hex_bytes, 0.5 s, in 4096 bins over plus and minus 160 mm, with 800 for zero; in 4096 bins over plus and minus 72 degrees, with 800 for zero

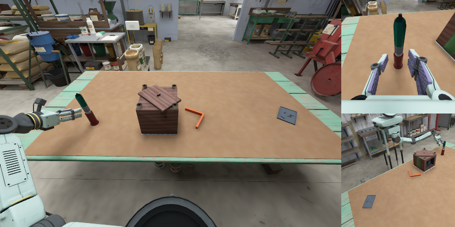R -487 431 471, 24 48 85, 97 -1 -26, 50. Base. Head 0 43. Camera 582, 0 68 73, 100 0 0

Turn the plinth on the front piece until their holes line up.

90D87F7747F57D680594A800800800800800
